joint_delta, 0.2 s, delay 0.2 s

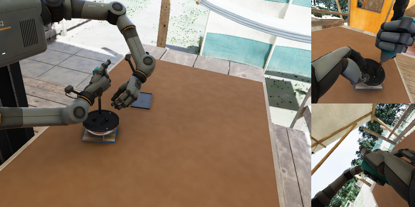R joints 47 41 -75 95 18 50 134, 443 97 1028, -68 66 32, 73 66 18, 0, tips 69 94 78, 24 36 85, 6 25 71, -12 22 63. L joints 68 67 -96 84 -12 50 132, 524 106 890, -53 -52 -67, -69 72 -1, 30, tips 17 -24 124, 26 -70 124, 6 -70 124, -13 -40 66. Torso joints 611. Base. Camera 1046 -616 1478, -35 76 -55, 87 48 10

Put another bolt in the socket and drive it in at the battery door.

R505509506516501489506500t498501501i500499494m500501494r500503494 L500500500501500500500499t500499500i500501500m500501500r500500500 B500500500
